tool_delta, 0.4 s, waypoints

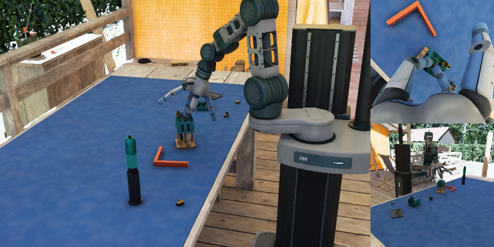R -14 663 1647, -39 92 5, -7 -9 99, 5, tips 0 -12 158, 111 0 148, 0 12 158, -117 0 145. Base. Camera 823, -1 40 92, 100 3 0

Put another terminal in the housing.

R496501501500500500495t500505498m500493497r500500500 B500500500
